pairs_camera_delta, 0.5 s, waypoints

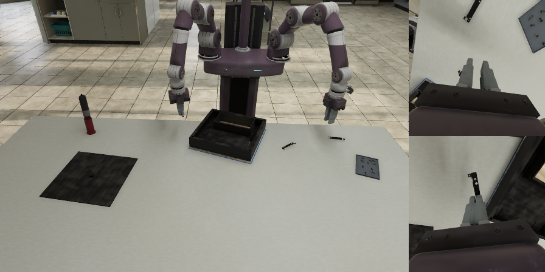R -116 -119 1465, 4 74 67, 98 -18 13, 2. L 590 -78 1393, 0 83 56, 29 54 -79, 20. Base. Camera 877, 0 -83 -56

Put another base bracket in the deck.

R: position x=+113 y=+1 z=+29 rotation rx=-0.4 ry=+19.9 rz=+18.4 grip=+1 | L: position x=-1 y=-1 z=+0 | base forward=+0 left=+0 turn_left=+0.0
